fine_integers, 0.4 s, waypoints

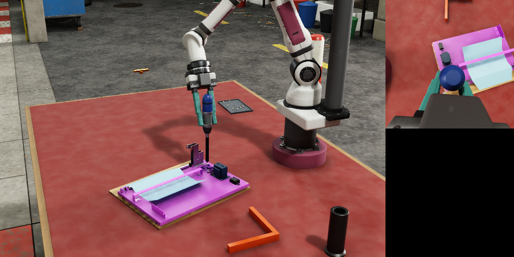R 310 -13 928, 2 46 -89, 100 -4 1, 30. Camera 795 1218 1456, -31 -87 -38, -94 34 -2
31041,-1253,92751,-19936,-19198,-4976,2965

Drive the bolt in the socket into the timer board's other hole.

31047,-1236,92258,-19929,-19196,-4984,0
